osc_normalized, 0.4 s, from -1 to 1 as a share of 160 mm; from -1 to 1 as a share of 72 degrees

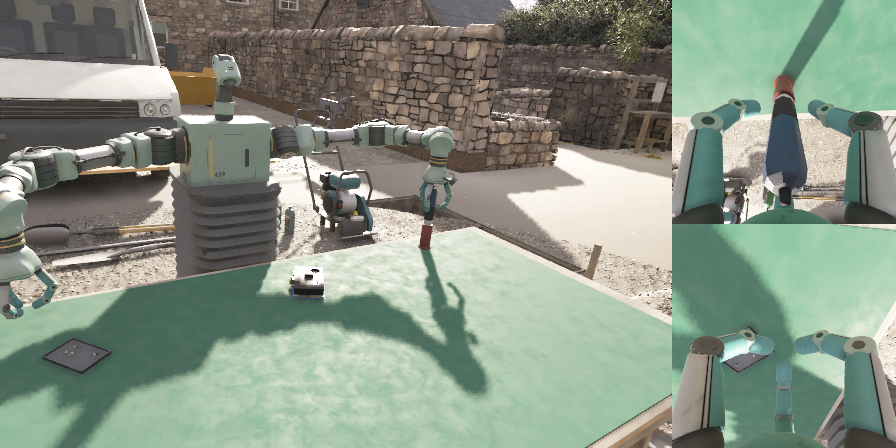R 481 -584 90, -1 4 -100, -90 44 3, 26, tips 0 -21 132, 18 10 133, -18 10 133. L 386 650 168, 0 -1 -100, 47 -88 0, 62, tips 0 39 147, 34 -19 147, -33 -19 147. Base. Camera 1522 -455 650, -80 49 -35, 50 86 7

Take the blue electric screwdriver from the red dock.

[0.000, 0.000, 0.000, 0.000, 0.000, 0.000, 0.63, 0.000, 0.000, 0.000, 0.000, 0.000, 0.000, 0.000, 0.000, 0.000, -0.005, -0.003, -0.036, 0.000, 0.000, 0.000, 0.12, 0.000, 0.000, 0.000, 0.000, 0.000, 0.000, 0.000, 0.000, 0.000, 0.000, 0.000, 0.000]
